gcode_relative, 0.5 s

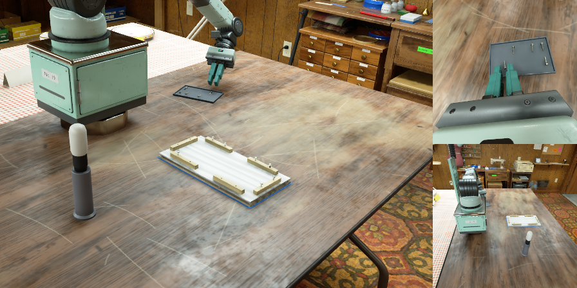R 76 441 40, 30 -71 -64, -92 -39 0, 12. Camera 1155 -823 655, -57 68 -46, 75 66 5

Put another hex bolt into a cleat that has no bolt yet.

G91 G1 X0.6 Y-0.8 Z-1.4
